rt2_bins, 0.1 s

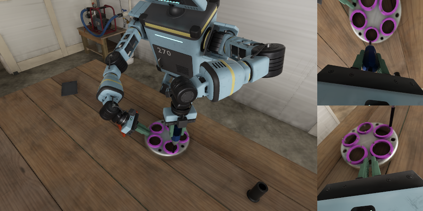R 525 128 49, -39 72 -58, 88 48 1, 10. L 546 290 180, 0 0 -100, -71 70 0, 33. Base. Camera 962 460 713, -63 -39 -67, -56 83 4

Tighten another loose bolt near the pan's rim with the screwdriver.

0 128 128 128 128 128 128 232 128 128 129 128 128 128 255 128 128 128
